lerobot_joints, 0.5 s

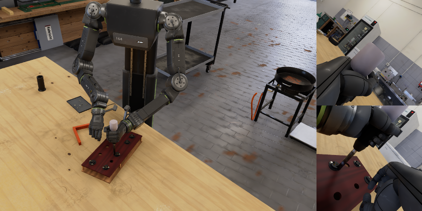R joints 26 9 -47 80 -5 -47 39, 578 -2 849, 25 6 -97, 93 26 26, 3, tips 15 29 90, 15 51 92, 6 37 62, -8 34 55, -18 33 50. L joints 32 19 -59 63 -109 -30 -124, 635 35 948, 50 -86 4, -85 -50 -13, 0, tips 30 -54 86, 17 -31 59, 5 -29 59, -7 -25 56, -18 -25 53. Torso joints 818. Base. Camera 1541 431 1787, -81 -14 -57, -22 97 8
{"right_j1.pos": 26.2, "right_j2.pos": 9.3, "right_j3.pos": -46.7, "right_j4.pos": 79.6, "right_j5.pos": -4.8, "right_j6.pos": -47.4, "right_j7.pos": 38.6, "right_grip.pos": 3, "right_thumb_x.pos": 14.8, "right_thumb_y.pos": 28.5, "right_thumb_z.pos": 90.0, "right_index_x.pos": 15.0, "right_index_y.pos": 50.7, "right_index_z.pos": 91.7, "right_middle_x.pos": 5.5, "right_middle_y.pos": 36.7, "right_middle_z.pos": 62.2, "right_ring_x.pos": -8.0, "right_ring_y.pos": 33.9, "right_ring_z.pos": 55.1, "right_little_x.pos": -18.2, "right_little_y.pos": 32.5, "right_little_z.pos": 50.0, "left_j1.pos": 32.3, "left_j2.pos": 19.3, "left_j3.pos": -59.4, "left_j4.pos": 63.5, "left_j5.pos": -109.1, "left_j6.pos": -29.5, "left_j7.pos": -123.9, "left_grip.pos": 0, "left_thumb_x.pos": 29.5, "left_thumb_y.pos": -54.2, "left_thumb_z.pos": 85.8, "left_index_x.pos": 16.8, "left_index_y.pos": -30.5, "left_index_z.pos": 58.8, "left_middle_x.pos": 4.8, "left_middle_y.pos": -29.1, "left_middle_z.pos": 58.8, "left_ring_x.pos": -7.5, "left_ring_y.pos": -25.5, "left_ring_z.pos": 55.6, "left_little_x.pos": -17.7, "left_little_y.pos": -24.8, "left_little_z.pos": 53.4, "t1.pos": 818.0, "forward.pos": 0.0, "left.pos": 0.0, "turn_left.pos": 0.0}

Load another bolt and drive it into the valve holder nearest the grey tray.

{"right_j1.pos": 26.3, "right_j2.pos": 9.3, "right_j3.pos": -46.7, "right_j4.pos": 79.5, "right_j5.pos": -4.7, "right_j6.pos": -47.4, "right_j7.pos": 38.6, "right_grip.pos": 3, "right_thumb_x.pos": 14.9, "right_thumb_y.pos": 28.6, "right_thumb_z.pos": 90.0, "right_index_x.pos": 14.6, "right_index_y.pos": 50.7, "right_index_z.pos": 91.6, "right_middle_x.pos": 5.5, "right_middle_y.pos": 36.7, "right_middle_z.pos": 61.6, "right_ring_x.pos": -8.0, "right_ring_y.pos": 33.9, "right_ring_z.pos": 55.1, "right_little_x.pos": -18.1, "right_little_y.pos": 33.0, "right_little_z.pos": 49.4, "left_j1.pos": 32.4, "left_j2.pos": 19.0, "left_j3.pos": -60.1, "left_j4.pos": 62.5, "left_j5.pos": -109.7, "left_j6.pos": -30.6, "left_j7.pos": -122.1, "left_grip.pos": 0, "left_thumb_x.pos": 28.5, "left_thumb_y.pos": -55.0, "left_thumb_z.pos": 85.7, "left_index_x.pos": 17.7, "left_index_y.pos": -39.5, "left_index_z.pos": 46.8, "left_middle_x.pos": 4.3, "left_middle_y.pos": -37.0, "left_middle_z.pos": 48.7, "left_ring_x.pos": -8.5, "left_ring_y.pos": -34.9, "left_ring_z.pos": 43.9, "left_little_x.pos": -18.6, "left_little_y.pos": -32.7, "left_little_z.pos": 38.3, "t1.pos": 817.6, "forward.pos": 0.1, "left.pos": -0.1, "turn_left.pos": 0.0}
